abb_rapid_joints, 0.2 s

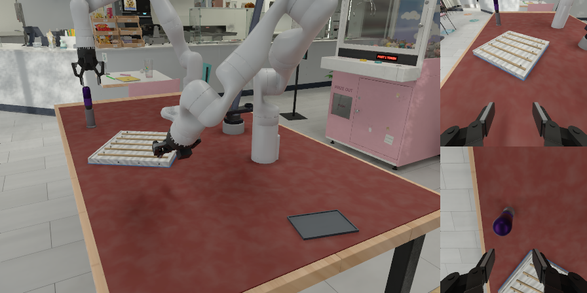R joints 9 29 19 85 -14 68 -78, 551 -331 223, 0 6 -100, -100 1 0, 60. L joints -66 57 -47 101 -7 60 121, 434 380 119, 0 -77 -64, -100 0 0, 60. Camera 730 1251 489, -44 -82 -36, -88 47 0
T_ROB_R: MoveAbsJ [9.3,29.1,18.6,85.1,-13.5,67.9,-78.5], vmax, fine, tool0;
T_ROB_R: g_MoveTo 60.0;
T_ROB_L: MoveAbsJ [-65.9,56.8,-47.1,100.7,-6.6,59.8,120.6], vmax, fine, tool0;
T_ROB_L: g_MoveTo 60.4;

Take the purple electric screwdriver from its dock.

T_ROB_R: MoveAbsJ [8.0,30.9,20.1,79.7,-11.1,71.1,-77.8], vmax, fine, tool0;
